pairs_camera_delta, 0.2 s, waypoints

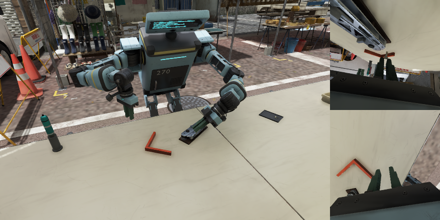R -181 30 955, 2 85 53, -75 -33 57, 24. L 152 91 925, -74 64 18, 22 49 -84, 8. Base. Camera 1413, -3 -85 -52

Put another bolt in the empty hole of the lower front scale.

R: position x=+0 y=+0 z=+0 | L: position x=-5 y=-1 z=+2 rotation rx=+0.1 ry=+0.1 rz=-0.1 grip=-8 | base forward=+0 left=+0 turn_left=+0.0
